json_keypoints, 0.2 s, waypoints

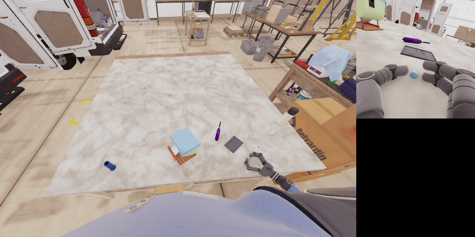R 443 -592 20, 82 53 -21, 56 -80 20, 30, tips 0 -27 159, 15 25 160, -15 26 160. Base. Head -4 51. Camera 128 -16 958, 62 -4 -78, -7 -100 -1
{"arm": {"points": [344.2, -655.7, 44.6, 428.8, -572.3, 14.5, 457.0, -612.3, 24.7], "thumb": [0.0, -27.2, 158.6], "index": [15.2, 24.8, 159.5], "middle": [-15.2, 25.8, 160.3]}, "base": [0.0, 0.0, 0.000], "head": [-0.066, 0.896]}

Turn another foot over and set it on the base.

{"arm": {"points": [344.4, -655.2, 51.0, 428.4, -572.5, 17.2, 456.9, -612.3, 27.7], "thumb": [0.0, -28.0, 158.6], "index": [15.2, 24.3, 159.2], "middle": [-15.2, 26.5, 160.2]}}
